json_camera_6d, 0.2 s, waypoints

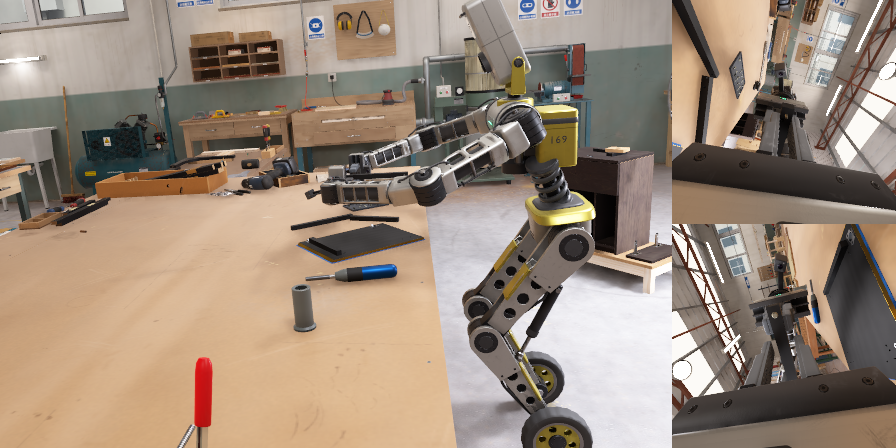R 56 -152 1894, -16 27 -95, 9 96 26, 30. L 23 -146 1884, 17 -27 95, -9 -96 -26, 14. Base. Camera 521, -8 -96 -26
{"right": {"position": [0.056, -0.152, 1.894], "rotation": [-0.983, 0.040, 0.179, 0.087, 0.961, 0.261], "gripper": 0.030}, "left": {"position": [0.023, -0.146, 1.884], "rotation": [-0.982, 0.038, 0.184, -0.086, -0.961, -0.261], "gripper": 0.014}, "base": [0.000, 0.000, 0.000]}

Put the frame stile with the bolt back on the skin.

{"right": {"position": [0.056, -0.152, 1.894], "rotation": [-0.983, 0.040, 0.179, 0.087, 0.961, 0.261], "gripper": 0.000}, "left": {"position": [0.023, -0.146, 1.883], "rotation": [-0.982, 0.038, 0.184, -0.087, -0.961, -0.261], "gripper": 0.000}, "base": [0.000, 0.000, 0.000]}
